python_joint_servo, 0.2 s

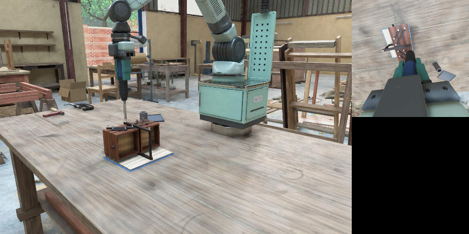R joints 0 33 -18 93 12 56 -24, 498 -149 291, 0 0 -100, 2 -100 0, 31. Camera 1030 668 389, -68 -69 -26, -71 70 -1
arm.servo_j([0.007, 0.577, -0.323, 1.629, 0.208, 0.969, -0.424])
arm.gripper.move(0.031)

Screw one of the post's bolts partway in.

arm.servo_j([0.007, 0.578, -0.322, 1.629, 0.208, 0.968, -0.424])
arm.gripper.move(0.000)
